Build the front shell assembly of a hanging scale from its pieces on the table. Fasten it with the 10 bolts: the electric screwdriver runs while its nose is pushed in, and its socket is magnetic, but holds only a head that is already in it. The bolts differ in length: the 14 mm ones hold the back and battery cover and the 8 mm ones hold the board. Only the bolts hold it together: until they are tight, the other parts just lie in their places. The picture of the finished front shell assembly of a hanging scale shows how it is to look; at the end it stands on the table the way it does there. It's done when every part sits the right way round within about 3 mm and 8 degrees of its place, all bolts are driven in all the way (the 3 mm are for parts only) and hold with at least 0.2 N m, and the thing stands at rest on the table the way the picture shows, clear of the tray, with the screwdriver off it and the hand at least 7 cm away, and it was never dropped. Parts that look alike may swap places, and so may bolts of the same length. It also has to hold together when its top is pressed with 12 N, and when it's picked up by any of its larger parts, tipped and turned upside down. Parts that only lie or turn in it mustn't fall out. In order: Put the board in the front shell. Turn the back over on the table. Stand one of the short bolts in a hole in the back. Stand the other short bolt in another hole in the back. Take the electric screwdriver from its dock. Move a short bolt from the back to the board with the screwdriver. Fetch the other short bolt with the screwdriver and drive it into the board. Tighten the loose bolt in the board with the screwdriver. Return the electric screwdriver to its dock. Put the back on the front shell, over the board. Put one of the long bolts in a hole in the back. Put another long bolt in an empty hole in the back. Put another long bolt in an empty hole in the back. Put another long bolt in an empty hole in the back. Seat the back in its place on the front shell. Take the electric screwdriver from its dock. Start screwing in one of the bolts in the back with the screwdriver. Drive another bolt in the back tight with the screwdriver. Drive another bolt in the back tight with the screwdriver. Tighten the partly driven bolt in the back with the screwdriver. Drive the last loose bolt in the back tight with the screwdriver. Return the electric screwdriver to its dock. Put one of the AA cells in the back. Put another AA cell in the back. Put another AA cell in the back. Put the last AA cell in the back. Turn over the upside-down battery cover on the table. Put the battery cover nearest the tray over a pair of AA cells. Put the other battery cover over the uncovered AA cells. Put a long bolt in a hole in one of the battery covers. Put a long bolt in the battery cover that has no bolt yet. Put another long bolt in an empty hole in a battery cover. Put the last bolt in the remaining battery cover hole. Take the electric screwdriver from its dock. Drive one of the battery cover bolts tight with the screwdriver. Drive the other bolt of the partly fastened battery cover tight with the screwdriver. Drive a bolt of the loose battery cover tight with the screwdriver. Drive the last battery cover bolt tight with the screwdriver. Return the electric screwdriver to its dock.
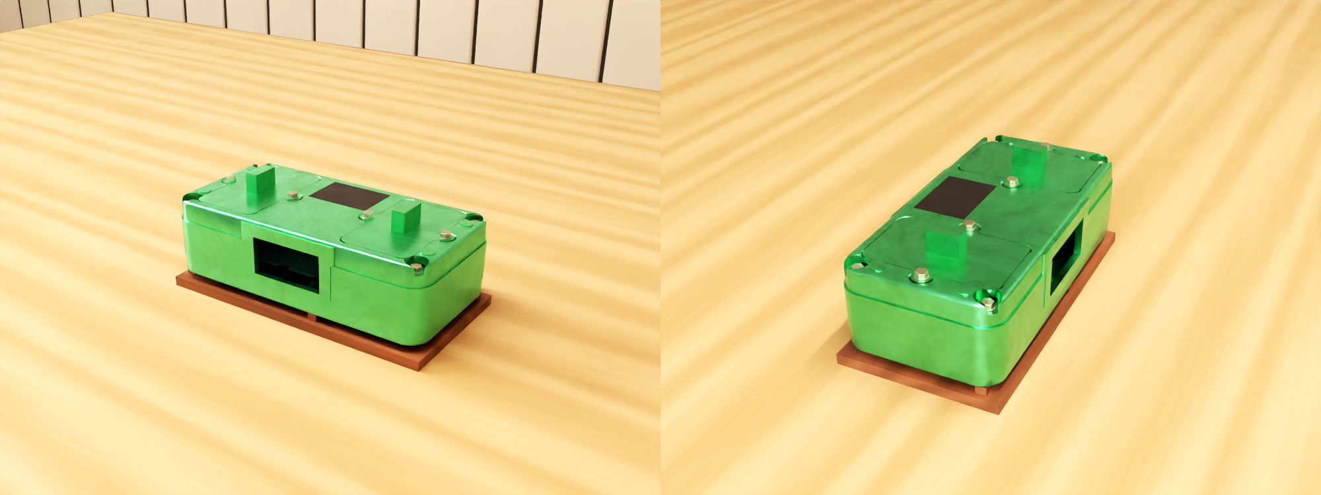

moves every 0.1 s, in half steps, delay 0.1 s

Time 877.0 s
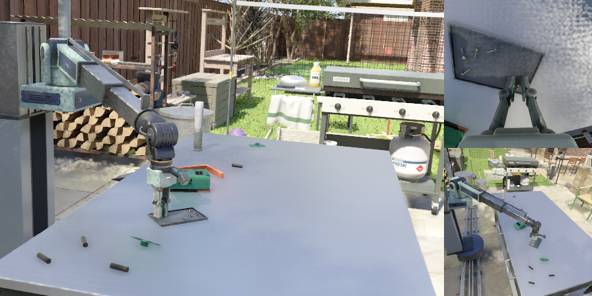C513 R463637613501600499435500424011e450576634

R498502499498524499500
hold
hold
R500502500500502500500
hold
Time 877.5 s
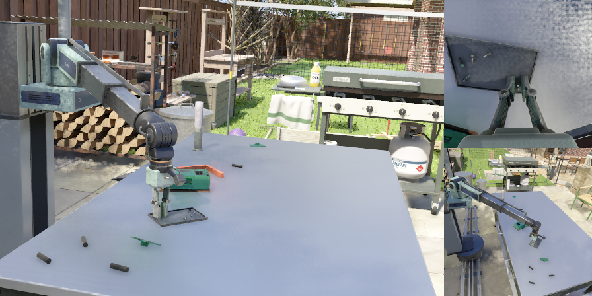C513 R463637613501600499426500433011e450576634

hold
hold
hold
hold
hold
hold
hold
hold
hold
hold
hold
hold
hold
hold
hold
R500502500500500500494
R500502500500500500494
R500502500500500500494
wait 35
R500500500
R500494500
R500482500
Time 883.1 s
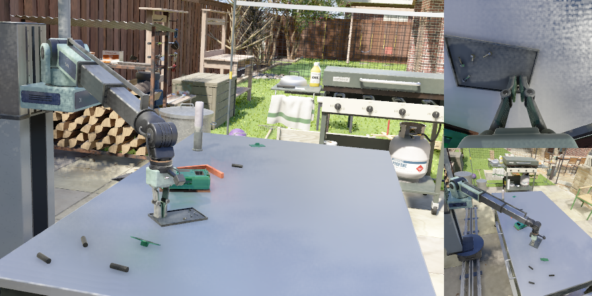C513 R463637613501600499426500433006e450576634

R502468501498498499500
R504458508496494495500
R510456521491484492500
R517460536484474484500
R527464552477464477500
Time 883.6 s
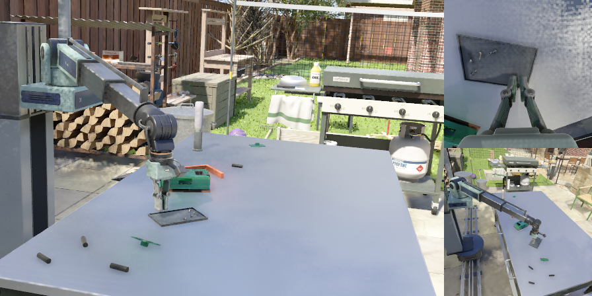C513 R464631614503600497428500431006e449570636

R533466566474454468500
R539468577471446461500
R541470583471442454500
R543472590473440450500
R543472590477438448500
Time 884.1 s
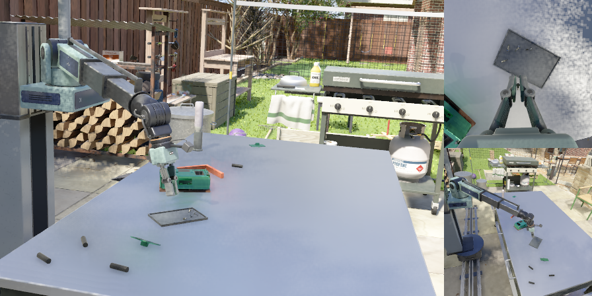C513 R471624628529594484454499411006e441566657

R545474591481438446500
R545476591488438443500
R545478591493438442500
R544476592499438441500
R544478592503438442500
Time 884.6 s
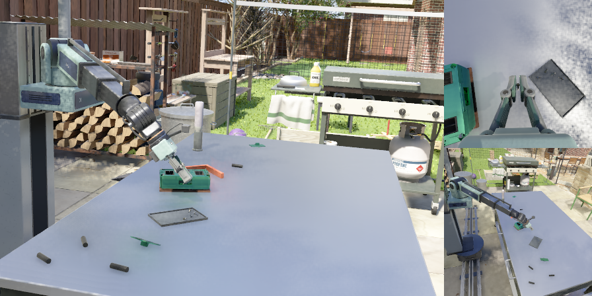C513 R480618647567574494496496400006e428571670

R544478592508438442500
R541480593512438443500
R539482592516438444500
R534486586520440449500
R529492578522446457500
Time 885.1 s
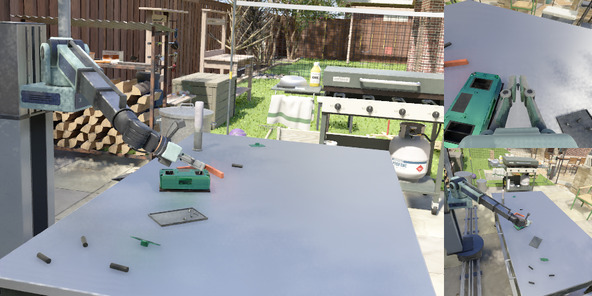C513 R488614667585542531537494407006e427584669

R525502563521456466500
R518512548517466475500
R511524529511478483500
R506532516
R503532507503494495500
